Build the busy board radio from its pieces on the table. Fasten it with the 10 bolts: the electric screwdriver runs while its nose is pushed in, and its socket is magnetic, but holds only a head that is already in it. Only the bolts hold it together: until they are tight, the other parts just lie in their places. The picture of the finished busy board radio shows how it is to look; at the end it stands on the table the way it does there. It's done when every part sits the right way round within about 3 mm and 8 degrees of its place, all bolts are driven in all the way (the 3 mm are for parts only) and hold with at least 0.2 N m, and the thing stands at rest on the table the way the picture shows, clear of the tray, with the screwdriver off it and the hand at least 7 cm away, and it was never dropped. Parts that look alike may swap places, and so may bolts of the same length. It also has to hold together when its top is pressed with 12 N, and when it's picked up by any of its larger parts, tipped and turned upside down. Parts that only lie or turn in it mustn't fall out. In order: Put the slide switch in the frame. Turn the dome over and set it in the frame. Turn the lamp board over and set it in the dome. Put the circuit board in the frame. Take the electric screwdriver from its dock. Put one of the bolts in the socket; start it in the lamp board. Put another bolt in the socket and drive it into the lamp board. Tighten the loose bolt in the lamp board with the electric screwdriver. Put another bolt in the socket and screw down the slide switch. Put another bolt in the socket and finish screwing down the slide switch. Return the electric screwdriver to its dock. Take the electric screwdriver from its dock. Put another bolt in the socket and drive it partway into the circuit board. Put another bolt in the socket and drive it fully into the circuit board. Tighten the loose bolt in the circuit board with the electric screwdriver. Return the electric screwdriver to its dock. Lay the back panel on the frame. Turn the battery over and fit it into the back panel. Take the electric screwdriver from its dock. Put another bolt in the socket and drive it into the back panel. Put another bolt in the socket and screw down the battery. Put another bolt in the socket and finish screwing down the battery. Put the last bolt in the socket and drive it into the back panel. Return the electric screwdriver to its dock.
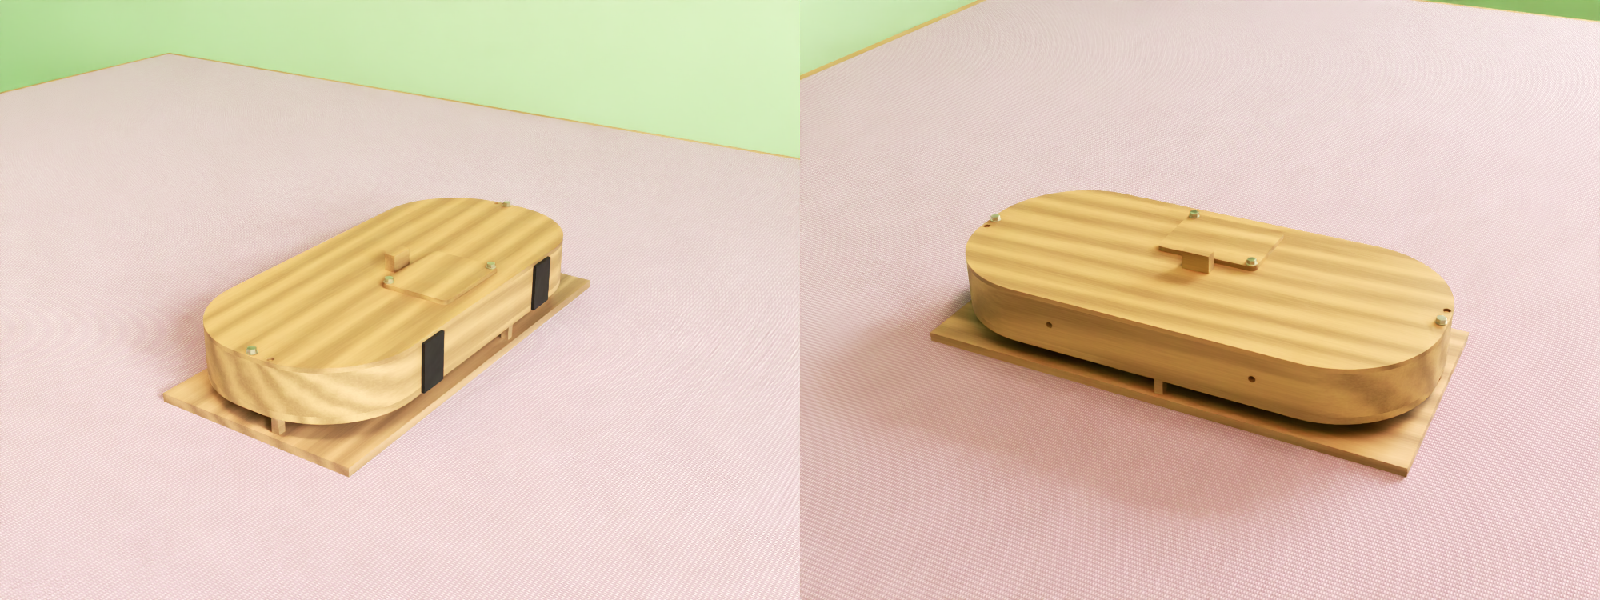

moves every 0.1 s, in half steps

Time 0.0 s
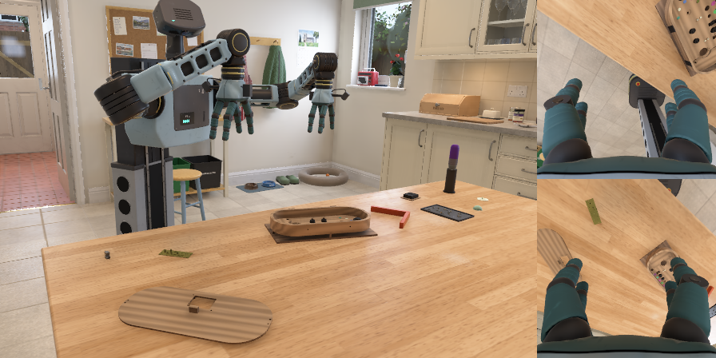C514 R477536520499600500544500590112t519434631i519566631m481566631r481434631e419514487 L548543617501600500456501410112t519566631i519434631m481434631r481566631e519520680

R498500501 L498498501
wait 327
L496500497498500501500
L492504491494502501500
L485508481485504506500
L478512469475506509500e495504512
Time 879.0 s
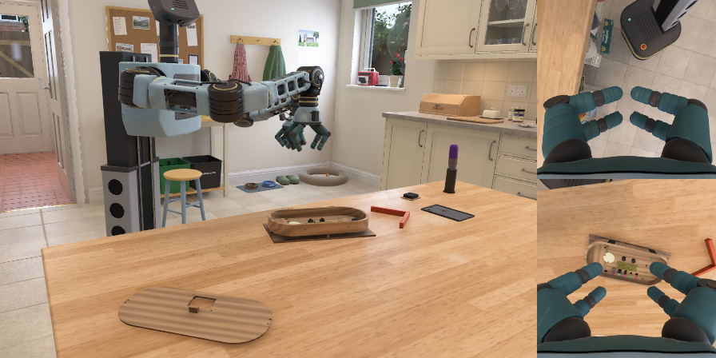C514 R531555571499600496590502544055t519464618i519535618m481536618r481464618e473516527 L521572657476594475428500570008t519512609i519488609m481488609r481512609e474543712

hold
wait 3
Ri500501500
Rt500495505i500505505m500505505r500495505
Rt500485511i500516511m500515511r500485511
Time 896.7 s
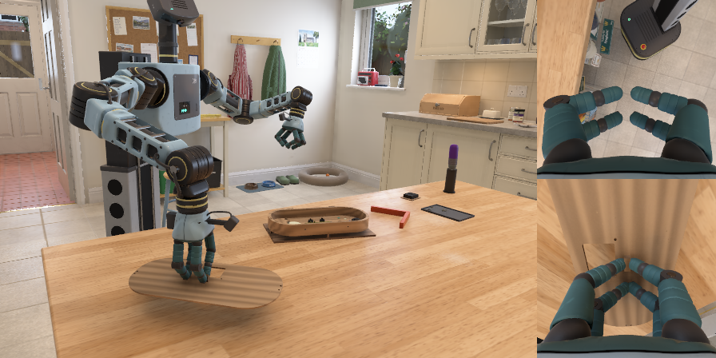C514 R469595441503600501476502403001t518493630i519510631m481508629r481499628e405518481 L521571656476594475428500570008t519512609i519488609m481488609r481512609e474540713

R562496569500488500500 Le502482508
R568492576497488499500i500459465 L498500501
R572490583497486499500
R575486589499486498500
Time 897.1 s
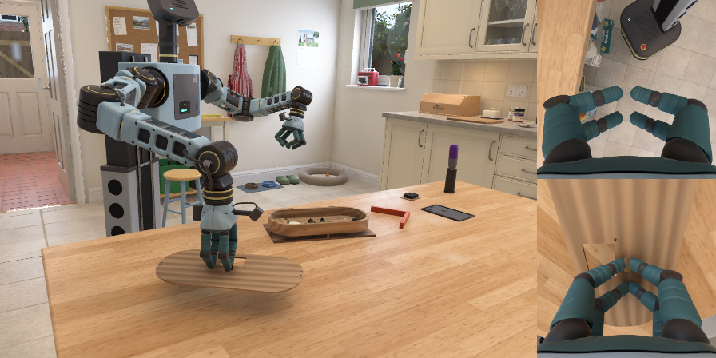C514 R480594453503600500483501402001t518493630i519510631m481508629r481499628e409519481 L521571656476594475428500570008t519512609i519488609m481488609r481512609e474538714

R578486589500486500500
R576486590500486500500
R573488590498486501500e556512510
R574488587497486499500
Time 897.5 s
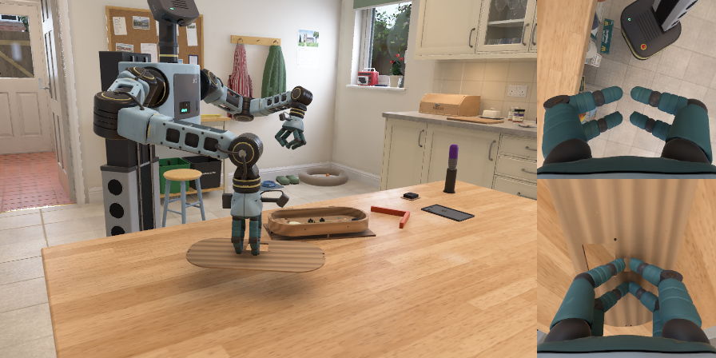C514 R492592467503600500490501400001t518493630i519510631m481508629r481499628e417522482 L521571656476594475428500570008t519512609i519488609m481488609r481512609e474538714

R574488587499486498500
R579490587499486498500
R579494587499486498500
R579494584498486501500
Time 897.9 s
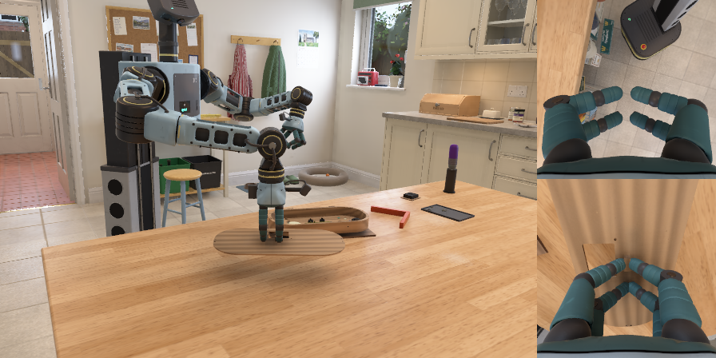C514 R507591483503600499500500400001t518493630i519510631m481508629r481499628e429525485 L521571656476594475428500570008t519512609i519488609m481488609r481512609e474537714

R577490580498486501500
R577488583497486499500
R575488584497486499500e580502544
R574488587499486498500
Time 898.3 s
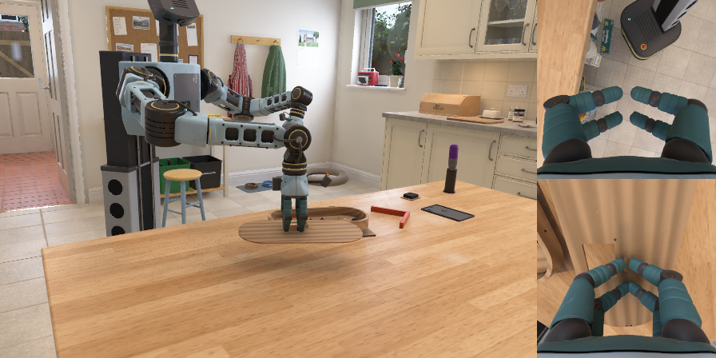C514 R520590498502600499508498400001t518493630i519509631m481508629r481499628e443527492 L521572656476594475428500570008t519512609i519488609m481488609r481512609e474537714

R573488585499486498500
R570488584499488498500
R565490578497488499500
R559490568497488499500
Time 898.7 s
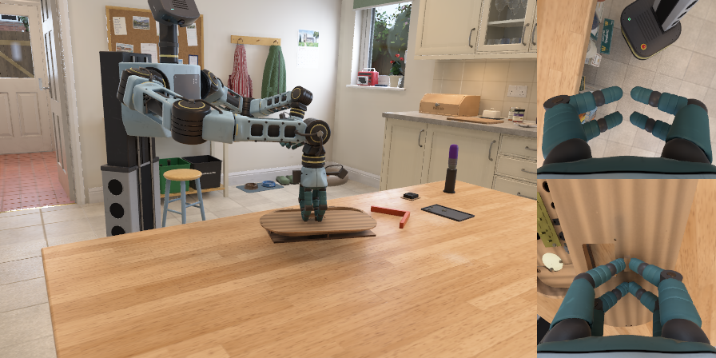C514 R533588512502600498515498401001t518493630i519509631m481508629r481499628e455527502 L521571656476594475428500570008t519512609i519488609m481488609r481512609e474538714

R551492558499490498500
R544492546499492498500
R534492536499494498500
R523494524
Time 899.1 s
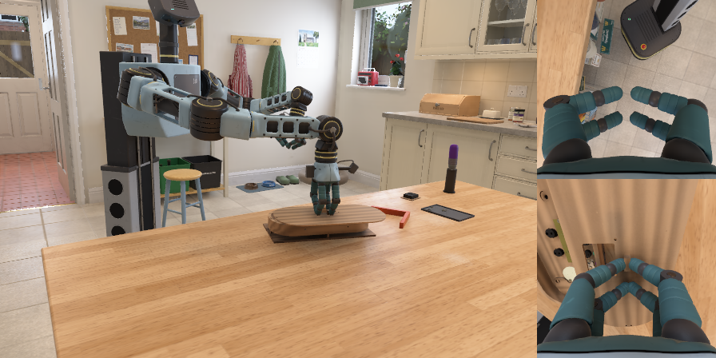C514 R541587521502600498521497402001t518493630i519509631m481508629r481499628e464526512 L521572656476594475428500570008t519512609i519488609m481488609r481512609e474538714

R513494515499496498500
R507496508
hold
R498498501i500458465
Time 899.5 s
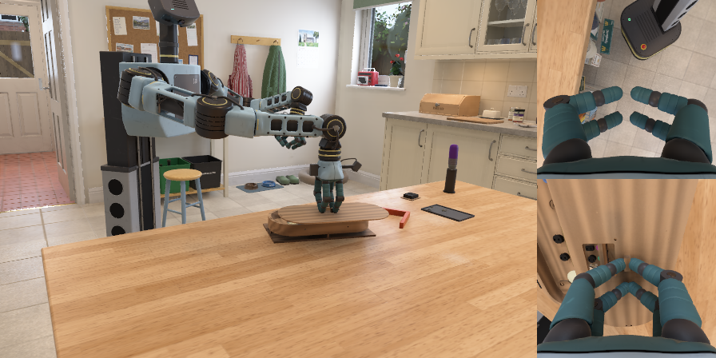C514 R544586523502600497522497403001t518493630i519509631m481508629r481499628e466525515 L521572656476594475428500570008t519512609i519488609m481488609r481512609e474538714

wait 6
Rt500525485
hold
hold
hold
hold
hold
Ri500459464
hold
hold
hold
R496498500
R495500507
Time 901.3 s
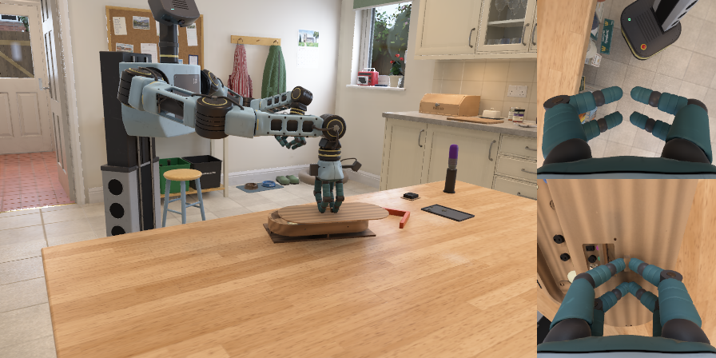C514 R544586523503600497522497403001t518492630i519509630m481508629r481499628e466525515 L521572656476594475428500570008t519512609i519488609m481488609r481512609e474538714

R492500518
R487504535
R482506549
R480508559
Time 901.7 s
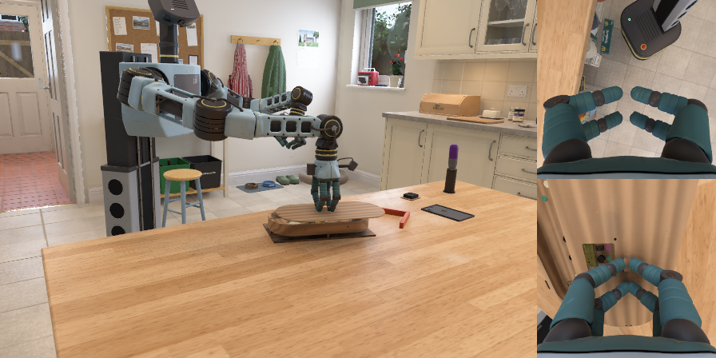C514 R542587529503600497522496403001t518492630i519509630m481508629r481499628e465527515 L521572656476594475428500570008t519512609i519488609m481488609r481512609e474538714

R483508564e503504510
R484510566
R484510569500502500500
R479510569
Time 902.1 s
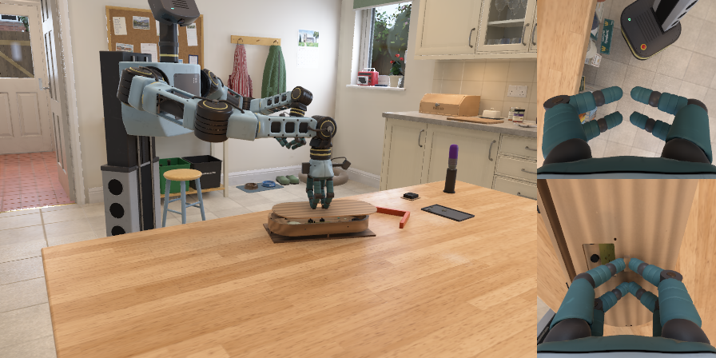C514 R540589539503600497522496403001t518492630i519509630m481508629r481499628e465528516 L521572656476594475428500570008t519512609i519488609m481488609r481512609e474537714

R480510566
R482516554
R486522540
R489528522
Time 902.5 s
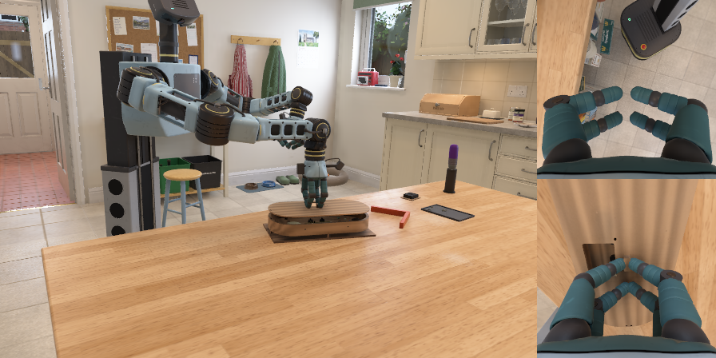C514 R537593550503600497522496402001t518492630i519509630m481508629r481499628e466530518 L521572657476594475428500570008t519512609i519488609m481488609r481512609e474537714

R493530508
R496526500
R496518497
R497510499
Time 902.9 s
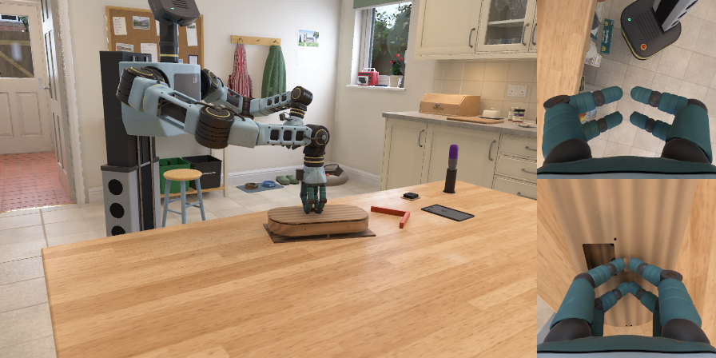C514 R537597551502600497522496402001t518492630i519509630m481508629r481499628e466532519 L521572656476594475428500570008t519512609i519488609m481488609r481512609e474537714

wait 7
Rt500517491i500469480m500475484r500523483
R497500499t500504498i500492497m500494497r500506497
R497498499t500498500i500502500m500502500r500498500
R497494499t500497500i500504500m500504500r500497500
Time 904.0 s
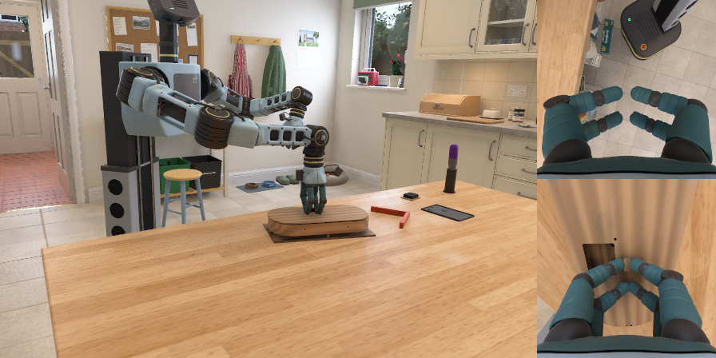C514 R537597551503600497522496402004t518491630i519511631m481510629r481497629e466532519 L521572656476594475428500570008t519512609i519488609m481488609r481512609e474537714

R497492499t500496500i500504500m500502500r500496500
R497490499m500500499
R499488498t500493500i500506500m500505500r500489501
R499490498t500493501i500506500m500507501r500488502
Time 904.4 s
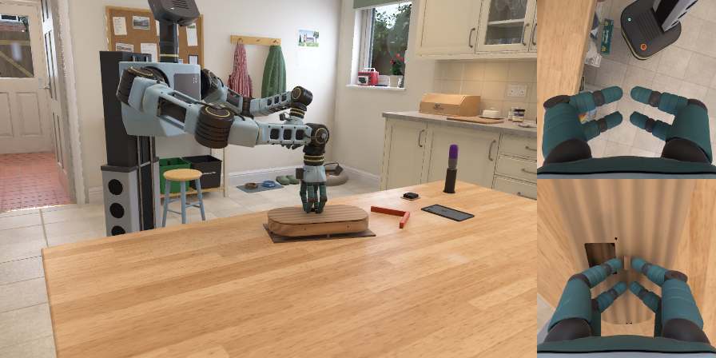C514 R537595551503600497522496402015t518485630i519516631m481513629r481491629e466532519 L521572657476594475428500570008t519512609i519488609m481488609r481512609e474537714

R499488498t500494501m500508502r500488502
R496482497t500496501i500503500
R496472497t500498500r500495501
R496462497m500502501
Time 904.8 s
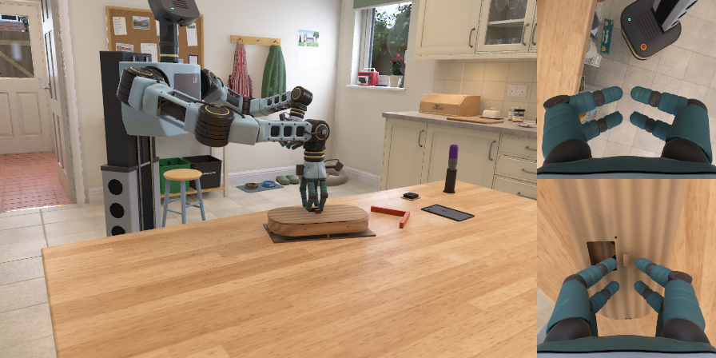C514 R537593551503600497522496402023t518480631i519520631m481519631r481482631e466531519 L521572657476594475428500570008t519512609i519488609m481488609r481512609e474537714

R496458497
R496464497
R496474497e504484495
hold
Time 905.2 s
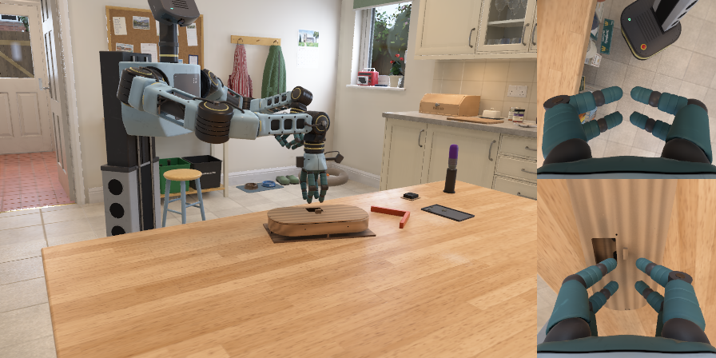C514 R536587550503600497522496402024t518480631i519520631m481520631r481480631e466529517 L521572656476594475428500570008t519512609i519488609m481488609r481512609e474537714

R496494497
R497496499
hold
hold
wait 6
